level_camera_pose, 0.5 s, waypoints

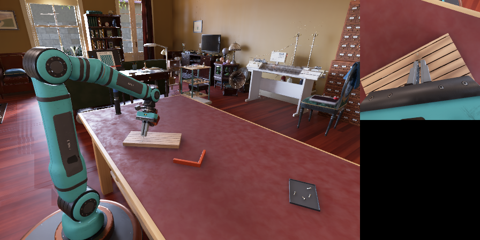R -203 521 1054, -17 88 -44, -93 1 36, 6. Base. Camera 578, 0 38 92, 100 0 0
R449630513483588456407501536006 B500500500

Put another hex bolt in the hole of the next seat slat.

R449632514483588456407500536003
